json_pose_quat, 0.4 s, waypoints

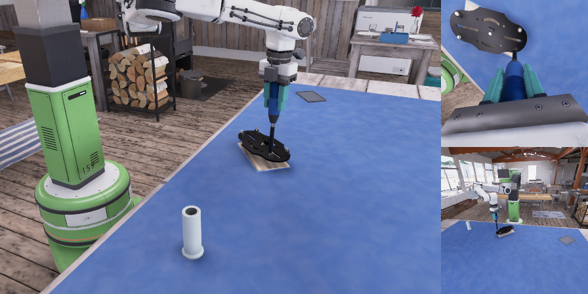R 768 1 215, -1 0 -100, 97 -24 -1, 34. Base. Camera 1021 -912 557, -37 81 -46, 91 42 0
{"arm": {"position": [0.768, 0.001, 0.215], "rotation": [0.001, -0.789, -0.615, 0.003], "gripper": 0.034}, "base": [0.000, 0.000, 0.000]}

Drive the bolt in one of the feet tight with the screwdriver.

{"arm": {"position": [0.769, 0.001, 0.212], "gripper": 0.000}}
